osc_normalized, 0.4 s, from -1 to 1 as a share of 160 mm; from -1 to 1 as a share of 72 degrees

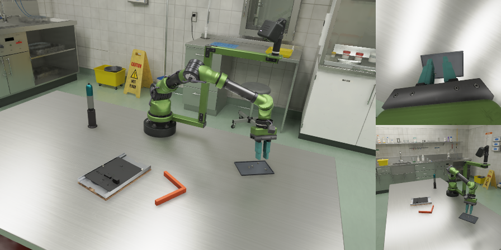R 139 543 85, 21 15 -97, 59 -81 0, 24. Camera 1200 601 703, -84 -31 -44, -38 92 7

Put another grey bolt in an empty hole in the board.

[-0.112, 0.193, -0.217, -0.026, 0.036, 0.135, 0.49]
